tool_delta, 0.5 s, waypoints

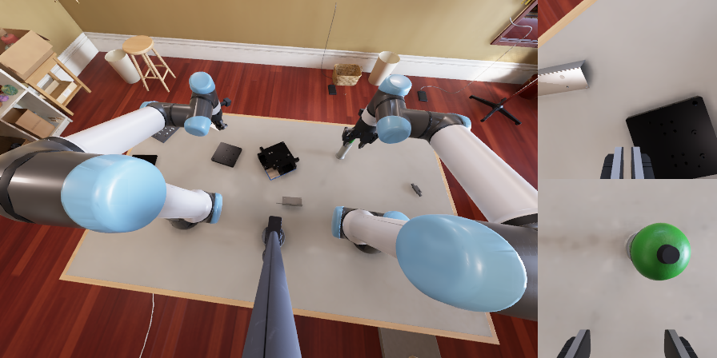R 367 638 464, 0 100 0, 99 0 -12, 58. L -242 670 591, -8 97 22, 76 21 -62, 6. Camera 842, 0 91 42, 100 0 0

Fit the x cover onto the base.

R496499504 L529467538526508557502
